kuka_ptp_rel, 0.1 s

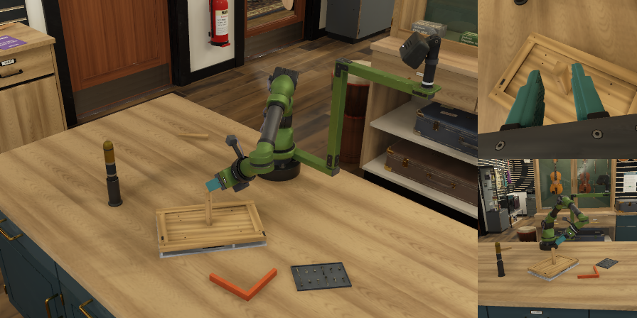R joints -46 41 -15 74 -70 115 -92, 421 138 190, 3 -77 -64, -100 -3 0, 33. Camera 1329 1145 1051, -61 -61 -50, -71 70 0

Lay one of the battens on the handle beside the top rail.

PTP_REL {A1 1.04, A2 2.57, A3 -0.57, A4 -3.45, A5 0.77, A6 2.98, A7 -0.42}
GRIP(30.1)
